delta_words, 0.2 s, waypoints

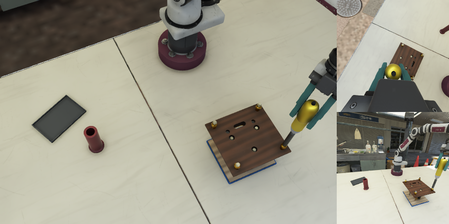R 308 713 389, -28 92 -28, -72 0 69, 34. Camera 1005, 0 87 49, 100 0 0

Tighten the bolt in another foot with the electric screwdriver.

R down 3 tipaway 0 close 34
